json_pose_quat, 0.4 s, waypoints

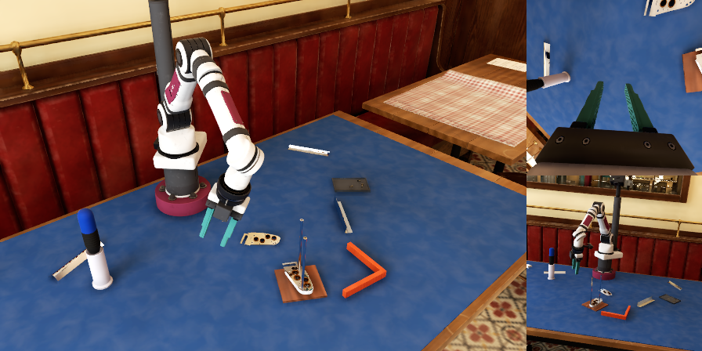R 168 -346 150, -33 14 -93, 93 -12 -35, 40. Camera 354 -1134 804, -8 85 -52, 100 9 0
{"arm": {"position": [0.168, -0.346, 0.150], "rotation": [0.163, -0.745, -0.642, 0.084], "gripper": 0.040}}

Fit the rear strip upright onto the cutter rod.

{"arm": {"position": [0.019, -0.421, 0.153], "rotation": [0.161, -0.772, -0.614, 0.002]}}
